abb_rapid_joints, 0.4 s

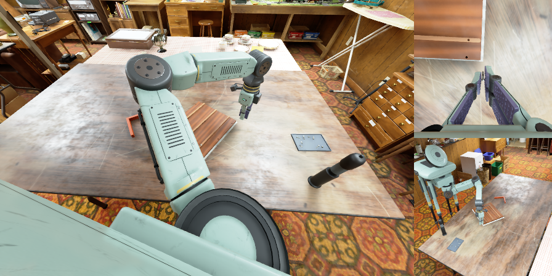R joints -51 109 96 99 71 81 -118, 744 13 824, 0 -1 -100, 96 -29 0, 6. Torso joints 577. Base. Head 19 53. Camera 226 24 1298, 56 19 -80, 32 -95 0
MoveAbsJ [-51.3,109.5,96.0,98.6,71.2,81.3,-118.3], vmax, fine, tool0;
g_MoveTo 6.3;
Set_torso [576.8];
Set_base [0.0,0.0,0.0];
Set_head [18.7,53.4];

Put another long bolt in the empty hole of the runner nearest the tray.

MoveAbsJ [-54.3,107.8,97.4,97.3,72.9,80.8,-111.4], vmax, fine, tool0;
